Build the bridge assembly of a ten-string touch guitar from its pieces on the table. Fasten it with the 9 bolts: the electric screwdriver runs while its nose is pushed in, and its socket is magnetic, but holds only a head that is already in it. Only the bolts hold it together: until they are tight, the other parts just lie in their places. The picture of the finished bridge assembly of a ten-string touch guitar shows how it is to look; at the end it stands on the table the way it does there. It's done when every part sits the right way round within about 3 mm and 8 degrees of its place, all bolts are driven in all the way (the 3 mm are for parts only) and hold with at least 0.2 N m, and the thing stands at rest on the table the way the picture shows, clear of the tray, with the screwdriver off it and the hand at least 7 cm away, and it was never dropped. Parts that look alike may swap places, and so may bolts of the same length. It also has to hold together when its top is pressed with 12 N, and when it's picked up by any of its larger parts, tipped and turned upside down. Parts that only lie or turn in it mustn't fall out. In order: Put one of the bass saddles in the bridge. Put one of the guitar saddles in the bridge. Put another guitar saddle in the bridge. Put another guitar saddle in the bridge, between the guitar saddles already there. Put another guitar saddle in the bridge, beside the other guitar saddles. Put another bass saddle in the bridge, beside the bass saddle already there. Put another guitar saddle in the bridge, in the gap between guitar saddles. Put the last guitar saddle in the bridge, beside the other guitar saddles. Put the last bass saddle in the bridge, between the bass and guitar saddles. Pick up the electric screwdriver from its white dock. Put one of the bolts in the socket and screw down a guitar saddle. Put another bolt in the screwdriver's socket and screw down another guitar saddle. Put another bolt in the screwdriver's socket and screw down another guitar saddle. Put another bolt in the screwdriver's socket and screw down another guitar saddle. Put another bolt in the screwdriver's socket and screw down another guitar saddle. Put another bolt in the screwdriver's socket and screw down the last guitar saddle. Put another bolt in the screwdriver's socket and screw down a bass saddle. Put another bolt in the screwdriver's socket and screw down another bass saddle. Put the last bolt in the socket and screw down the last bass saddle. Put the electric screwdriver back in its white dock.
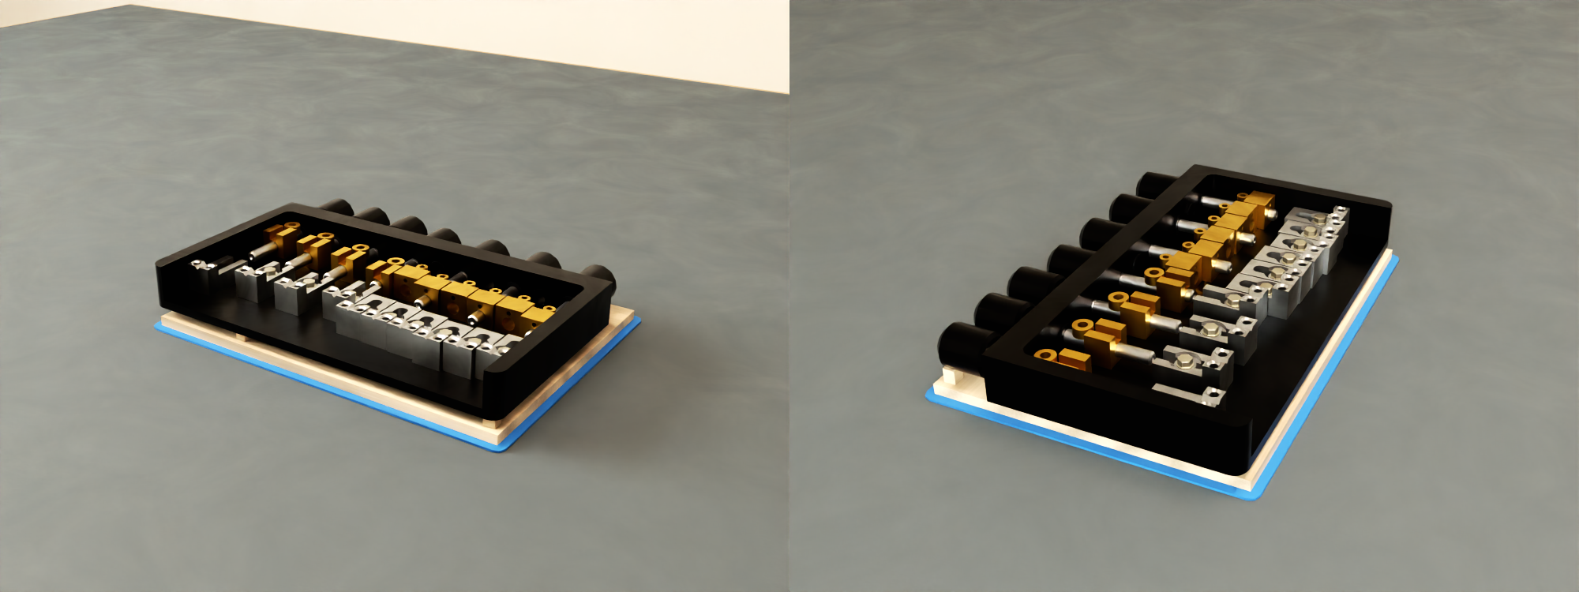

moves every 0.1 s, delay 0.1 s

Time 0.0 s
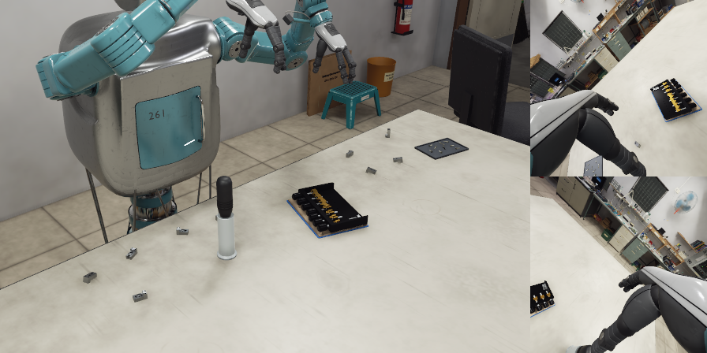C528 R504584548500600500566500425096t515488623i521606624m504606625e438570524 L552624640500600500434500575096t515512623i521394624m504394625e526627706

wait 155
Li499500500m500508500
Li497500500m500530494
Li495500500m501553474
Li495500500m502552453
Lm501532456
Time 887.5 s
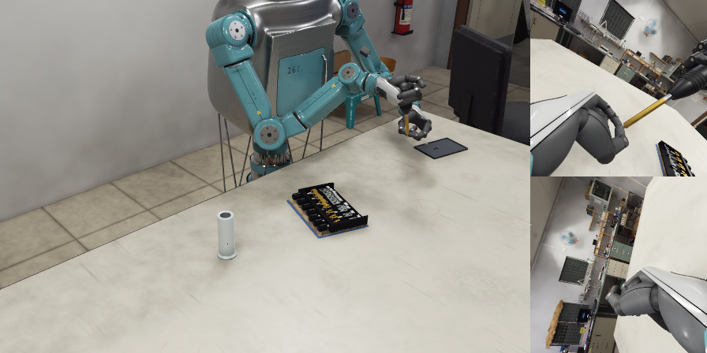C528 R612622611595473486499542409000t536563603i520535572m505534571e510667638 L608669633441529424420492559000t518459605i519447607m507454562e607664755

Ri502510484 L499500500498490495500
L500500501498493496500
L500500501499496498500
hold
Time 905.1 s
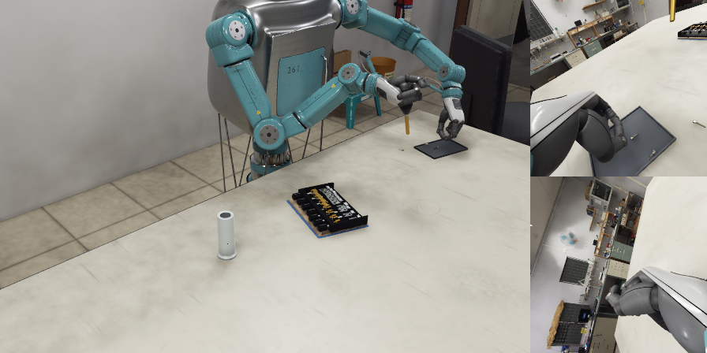C528 R611622611595472486499542409000t536563603i520534572m506533571e509667638 L651693678473596491465499594000t517457606i519448608m507454562e631630770

L503515505501499492500
L501512502
L500509501
L500506501
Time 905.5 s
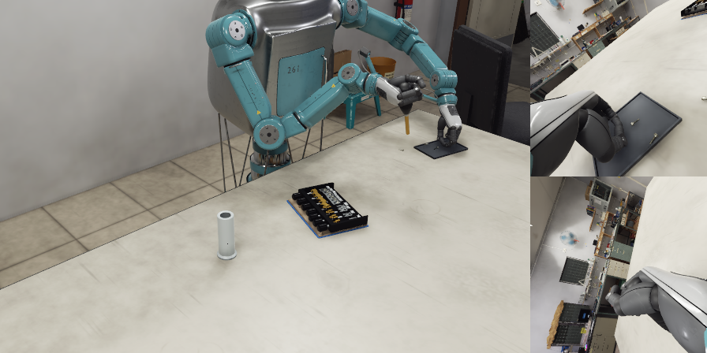C528 R611622611595472486499542409000t536563603i520534572m506533571e509667638 L653700680485598491463503593000t517457606i519448608m507454562e629631772

Rm500511486 L500504501
hold
L500501500
hold
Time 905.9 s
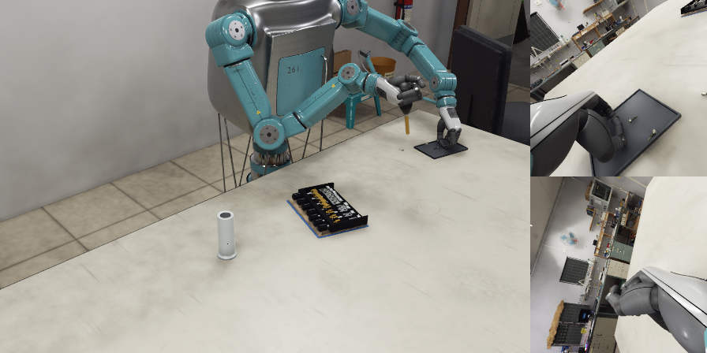C528 R611622611595472486499542409000t536563603i520534572m505533571e509667638 L653701680485598491463503593000t517457606i519449608m507455562e629632772

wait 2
Lt501494497m500501501
Lt501499498i501501498m500501504
Lt500506500i499494499m500502509
Lt500509501i499492500m500501510
Lt500508502
Lt500506502i499496501m500500502
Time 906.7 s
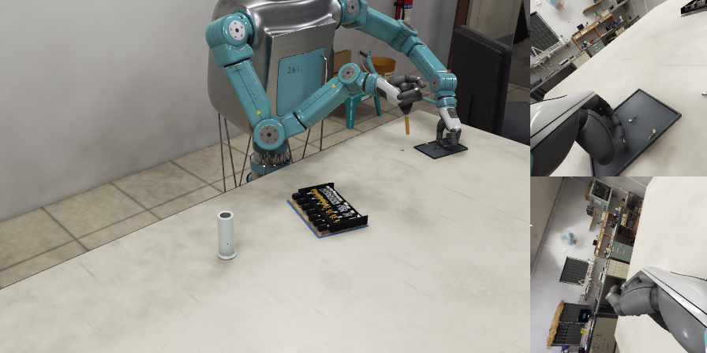C528 R611622611595472486499542409000t536563603i520534572m505533571e509667638 L653701680485598491463503593000t518462605i519443607m507457572e629632771

Lt500505501m499500502
Lt500504501
Lt500504502
hold
hold
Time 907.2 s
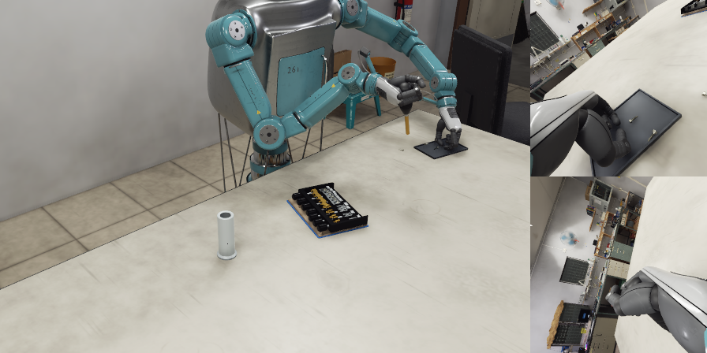C528 R611622611595472486499542409000t536563603i520534572m505533571e509667638 L653701680485598491463503593003t518466606i518440608m506457574e629632771

hold
hold
Lt500502502
hold
hold
hold
hold
hold
hold
Ri501510484
hold
hold
Ri502510484
hold
hold
Lt499501501
hold
hold
hold
hold
Ri503510484
hold
hold
hold
hold
Lt500501501
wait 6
Lt500501500
hold
hold
L500501500
Ri502510484
L500499500
L499494500
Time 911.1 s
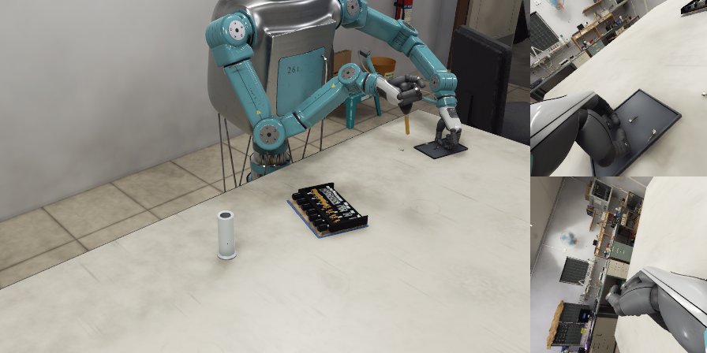C528 R611622611595472486499542409000t536563603i520534572m505533571e509667638 L653701680485598491463503593002t518466606i518440608m506457574e629632771

L504488497
L518484489499499500500
L529486482t500499500
L528494482500499500500
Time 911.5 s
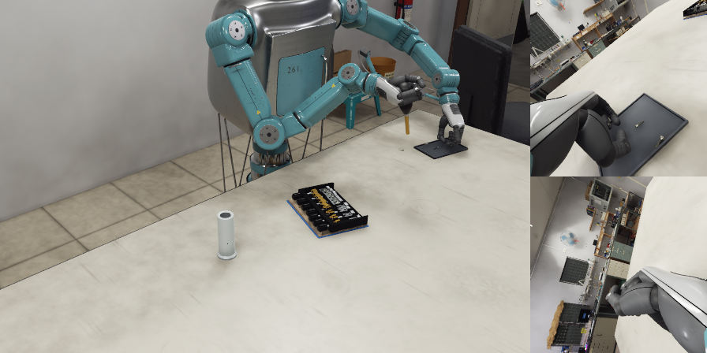C528 R611622611595472486499542409000t536563603i519534572m505533571e509667638 L656697678485598490463503593003t518467606i518440608m506457574e630631770

L520501486
L510502493
L503501498
hold
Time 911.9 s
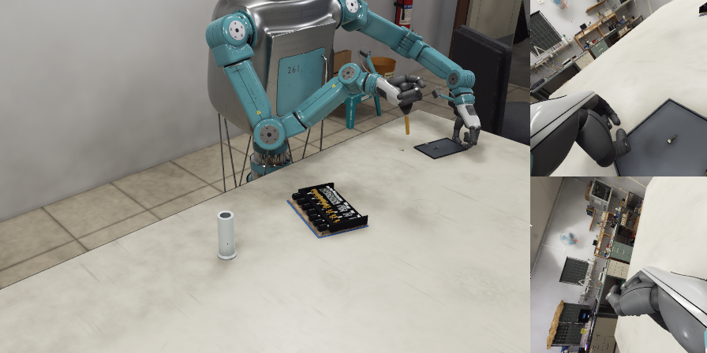C528 R612622611595472486499542409000t536563603i519534572m505533571e509667638 L665696672484598490462503593002t518466606i518440608m506457574e632635762

hold
L500500500
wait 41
Rm501511486
hold
hold
hold
hold
hold
Rm500511486
hold
hold
hold
hold
hold
hold
hold
hold
hold
hold
hold
hold
hold
hold
L497499503500505500500
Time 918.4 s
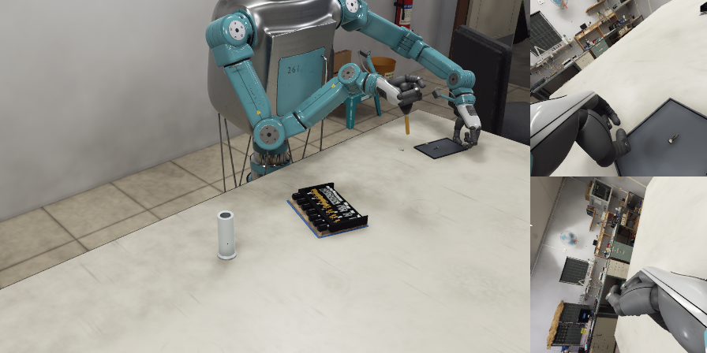C528 R612622611595472486499542409000t536563603i519534572m506533571e509667638 L665696672485598490462503592002t518466606i518440608m506457574e632635762

L493498507500513500500
L488497511500521500500
Rm500511486 L484496514500528500500
L482496516500532500500
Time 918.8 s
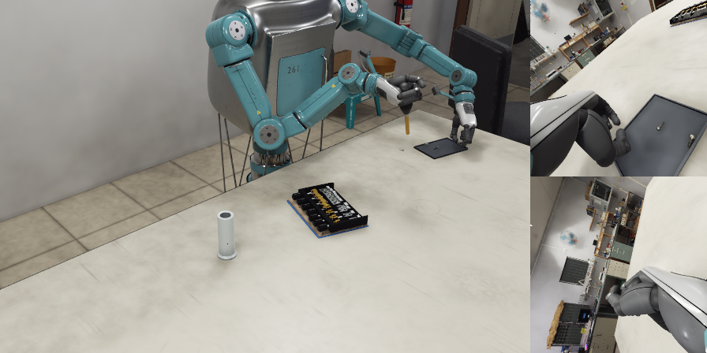C528 R612622611595472486499542409000t536563603i519534572m506533571e509667638 L661695676483598494484503599002t518466606i518440608m506457574e632634763

L481496516500533500500
L480496516500533501500
L480496516500533501500
L480496516500533500500
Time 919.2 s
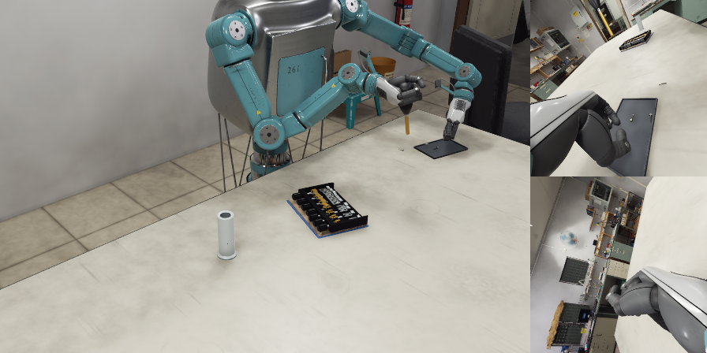C528 R611622611595472486499542409000t536563603i519534572m505533571e509667638 L653693683482598502531504595002t518466606i518440608m506457574e632634762

L480497515501534500500e505498489
L479497514501534501500
L479496514501533501500
L478496514501533500500
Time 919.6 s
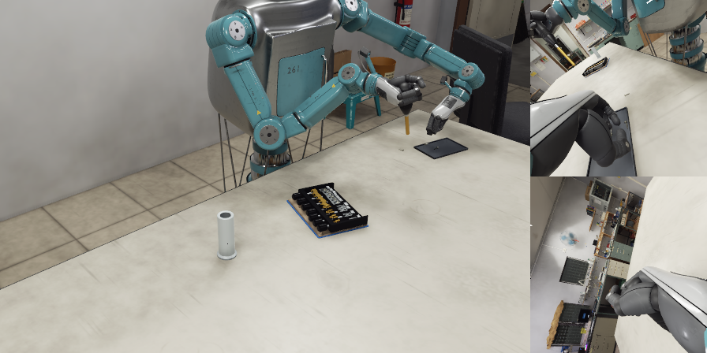C528 R612622611595472486499542409000t536563603i519534572m505533571e509667638 L644692689485598510573504569002t518466606i518440608m506457574e634634758

L478496514501533500500
L477497513501533500500
L477498512501533500500
L476500509500533500500
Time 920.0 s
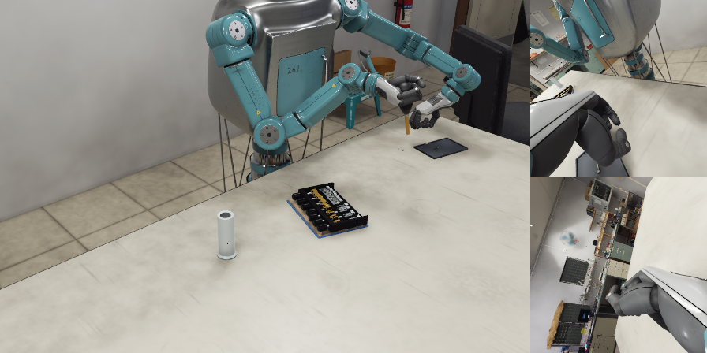C528 R612622611595472486499542409000t536563603i519534572m505533571e509667638 L635691695492598516596503527002t518466606i518440608m506457574e634635755

L477501505500532500500e501503485
L481503498501532500500e505498478
L486505490501533500500e507494468
L494507484500533500500e507491460
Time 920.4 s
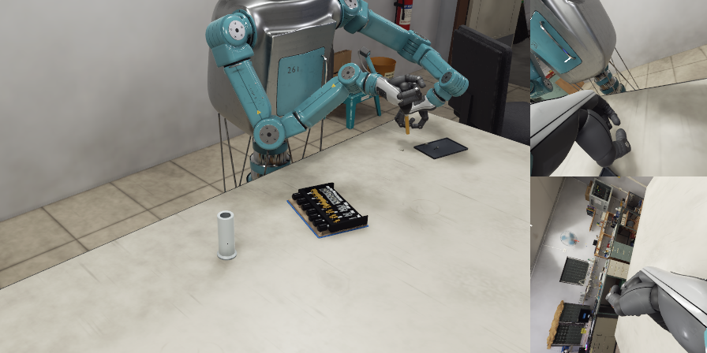C528 R611622611595472486499542409000t536563603i519534572m505533571e509667638 L626691696501598518598503479002t518466606i518440608m506457574e635635748

L502507479500532501500e506488456
L508507478500532500500e505486455
L511506478500532500500e503484456
L511504482500528500500e500484464
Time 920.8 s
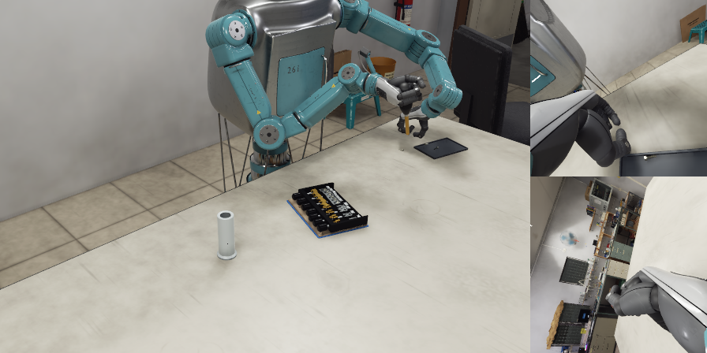C528 R611622611595472486499542409000t536563603i519534572m505533571e509667638 L627694688507598516580504440002t518466606i518440608m506457574e638631730

L509503486500522499500e499486473
L505502492500514499500
L502501497
hold
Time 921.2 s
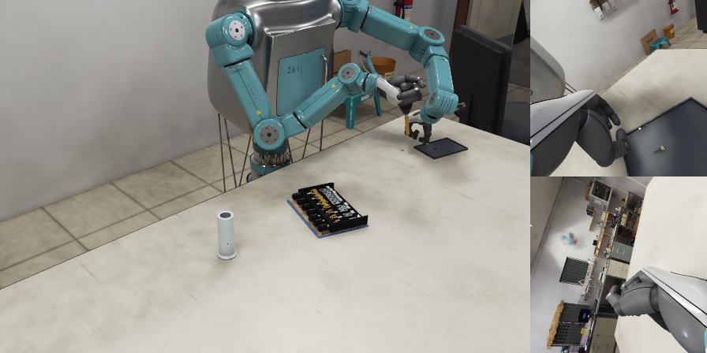C528 R611622611595472486499542409000t536563603i519534572m505533571e509667638 L630696682513598513556504417002t518466606i518440608m506457574e638625718

L500500500
hold
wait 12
L509501497500502500500e500492493
L521503492500504500500
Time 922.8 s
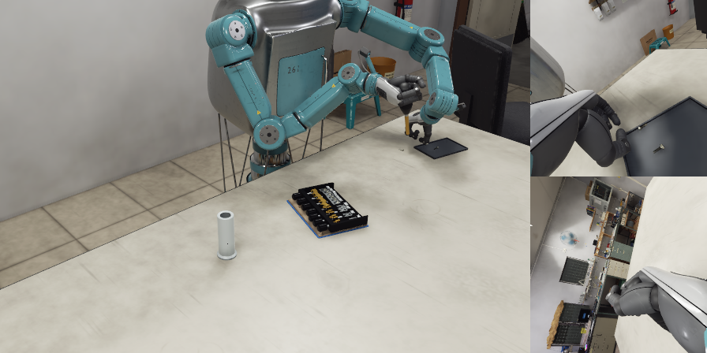C528 R611622611595472486499542409000t536563603i519534572m505533571e509667638 L631696682513598513556504417002t518466606i518440608m506457574e637625718

L530504488499506500500e496494482
L532507487500507500500
L523507491
L509508497
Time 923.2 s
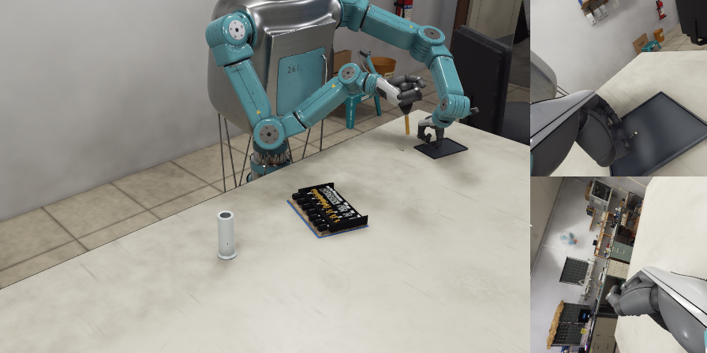C528 R612622611595472486499542409000t536563603i519534572m505533571e509667638 L642698677513598512549504413002t518466606i518440608m506457574e636623711

L502507500
L500506500
L499505500
L500505500
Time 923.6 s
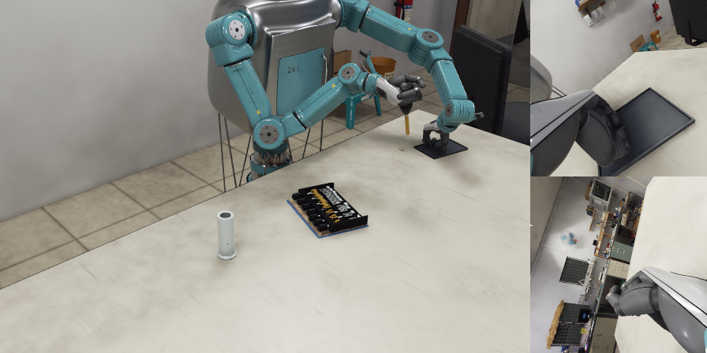C528 R612622611595472486499542409000t536563603i519534572m505533571e509667638 L644701677513598512548504412002t518466606i518440608m506457574e634625709

L500505500
L500506501t500501501
Li500501500
Lt500500501i500502500
Lt500497500i501504499m500500497
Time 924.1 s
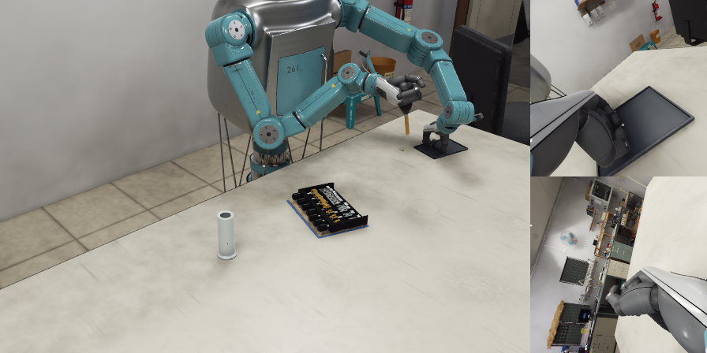C528 R611622611595472486499542409000t536563603i519534572m505533571e509667638 L644702676514598511548503412001t518465605i518440607m506457574e634625708

Lt500494498i501507497
Lm500500497
L499504501t501495499i501505498m500500497
Lm500500497
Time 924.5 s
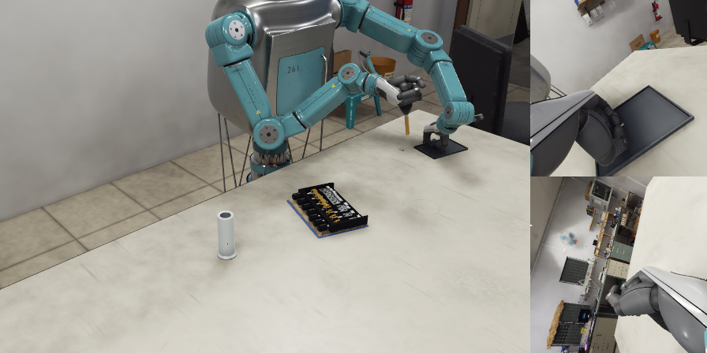C528 R611622611595472486499542409000t536563603i519534572m505533571e509667638 L644702676514598511548503412000t518460602i519446605m506457571e634625708

Lm500500497
Lt500497500i500503499m500500497
Lt500496500i500504499m500500497
Lm500500497
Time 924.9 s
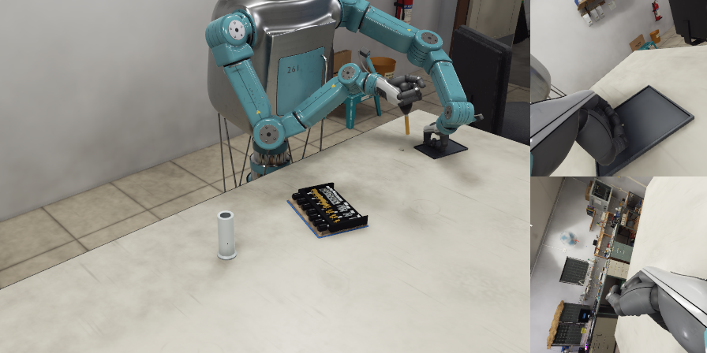C528 R611622611595472486499542409000t536563603i519534572m505533571e509667638 L644702676514598512548503412000t518460603i519446605m506457568e634625708

L499503501m500500497
L499500501
L499498501t500499500i500502499m500499499
L499495500t500500501i500501500m500499501
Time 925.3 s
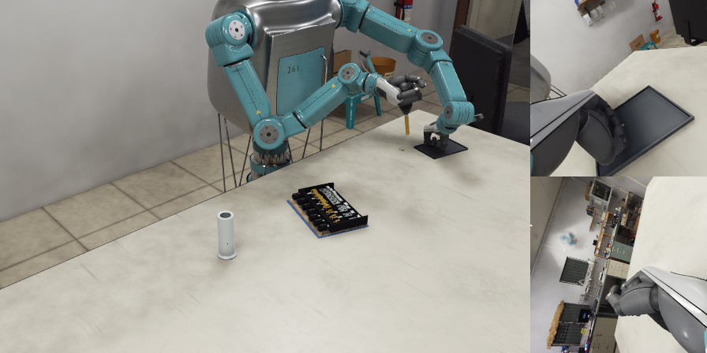C528 R611622611595472486499542409000t536563603i519534572m505533571e509667638 L644702676514598512548504412000t518459604i519446606m506457564e634625708

L500491500m500499502
L500489500t500498499i500503499
L500490501t500497499
Lt500496498i501504498
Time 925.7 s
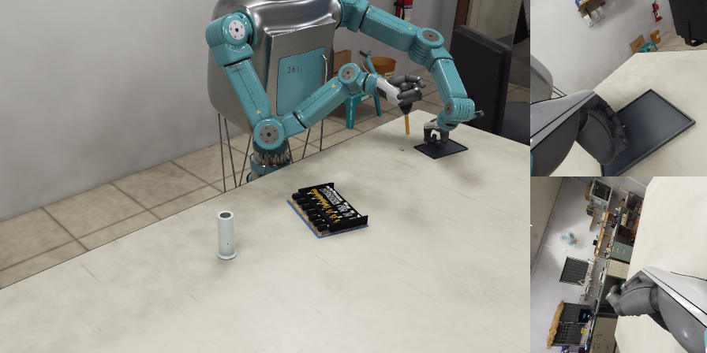C528 R611622611595472486499542409000t536563603i519534572m505533571e509667638 L644699677514598512548504412000t518460605i519446606m506456565e635624709

L500498500
Lt500495498i501505498m500500499
hold
Lt501494497i501506497m500500498
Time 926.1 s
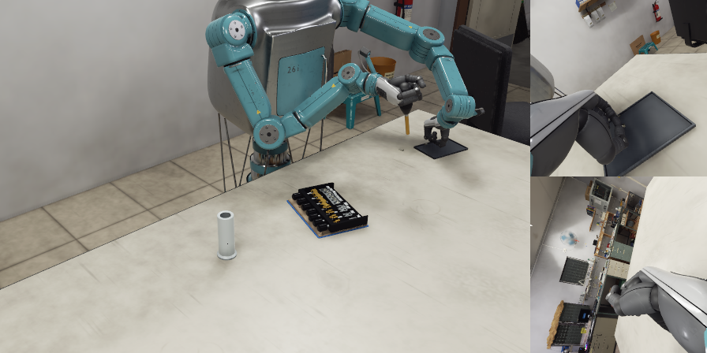C528 R612622611595472486499542409000t536563603i519534572m505533571e509667638 L644697677514598512548504412000t518459605i519447607m506456566e635623710

Lt501493496i501507496
hold
Lm500499499
hold
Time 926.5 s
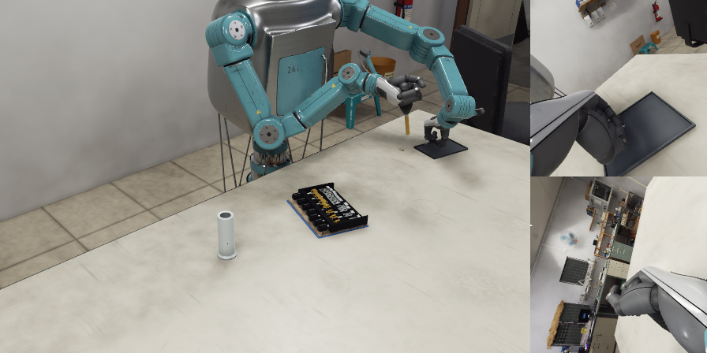C528 R612622611595472486499542409000t536563603i519534572m505533571e509667638 L644697677514598512548504412000t518459605i519447607m506456564e635623710

L499500498500496500500
Re500499492 L497499496500491500500
L495497494500486500500
Re500497489 L494496492500483500500
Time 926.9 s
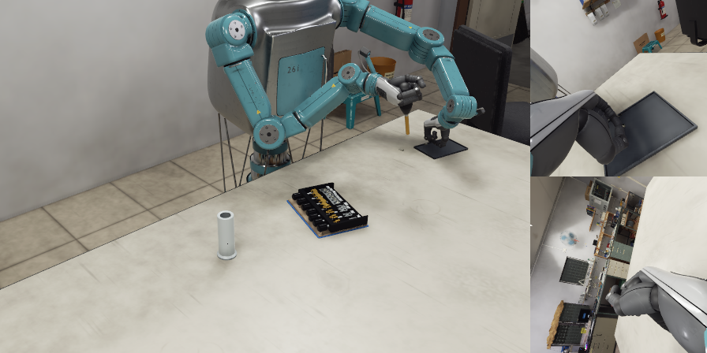C528 R612622611595472486499542409000t536563603i519534572m505533571e509667637 L643697676513598512554504416000t518459605i519447607m506455563e635623709

L494496492500482500500
R500499500 L494496492500481500500e499498497
L494496492499481500500
L494496491499481500500
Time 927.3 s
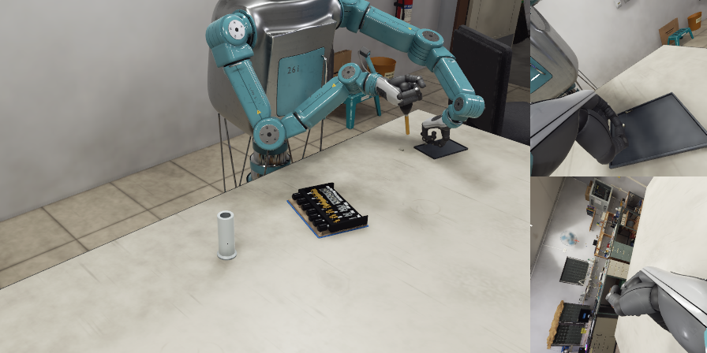C528 R611622611595472486499542409000t536563603i519534572m505533571e509666634 L641695672509598516574504433000t518459605i519447607m506455563e634624708

L493497492500481500500
Ri503510484 L493496492500481500500
L494496492500481500500
L494496492500481501500
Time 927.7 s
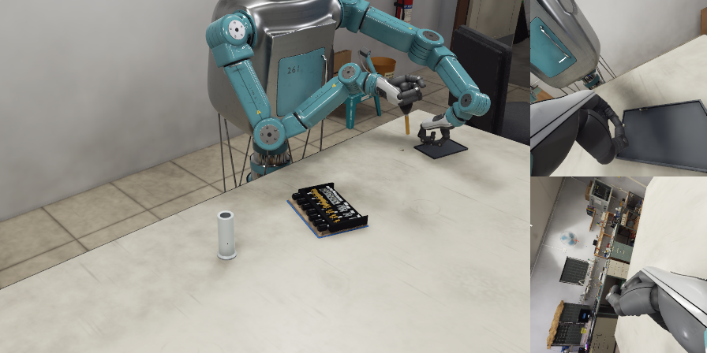C528 R612622611595472486499542409000t536563603i520534572m505533571e509666634 L638694669505598517590503456000t518459605i519447607m506455563e634624708

L493496492500481501500i501506497
R501499500 L493496492499481500500
L494495493499481500500
Ri502510484 L494495493500481500500e505497512
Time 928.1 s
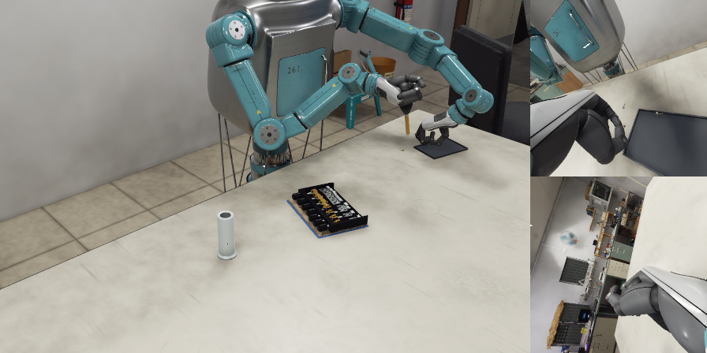C528 R612622611595472486499542409000t536563603i520534572m505533571e509666634 L635692665500598518598504483000t518459605i519447607m506455563e635625711

L494496492500481500500
L494497492500481500500
L494496493500481500500
L494496493499481500500
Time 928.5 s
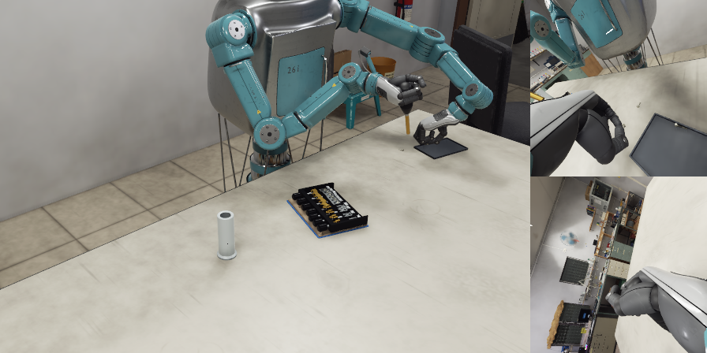C528 R612621611595472486499542409000t536563603i520534572m505533571e509666634 L633690662495598517599503511000t518459605i519447607m506455563e637624716

L494496492499481501500
L494496492500481501500
L493496491500481500500
L493496492500481500500e504496516
